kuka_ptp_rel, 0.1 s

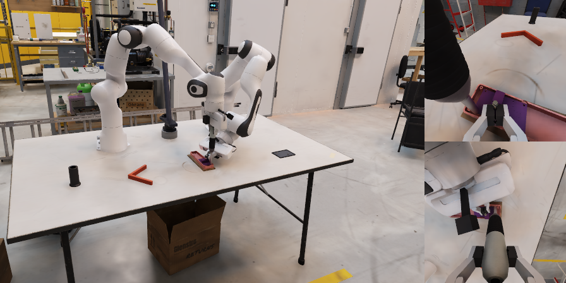R joints 49 16 -7 118 3 47 -50, 494 38 202, -1 0 -100, 100 0 -1, 30. L joints -18 40 43 137 131 39 -10, 458 37 50, 32 -86 -40, -94 -35 0, 2. Camera 1811 -701 746, -81 45 -37, 47 88 5

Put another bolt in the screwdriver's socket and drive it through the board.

R: PTP_REL {A1 0.04, A2 -0.40, A3 0.02, A4 0.08, A5 -0.09, A6 0.31, A7 0.12}
R: GRIP(20.4)
L: GRIP(0.0)
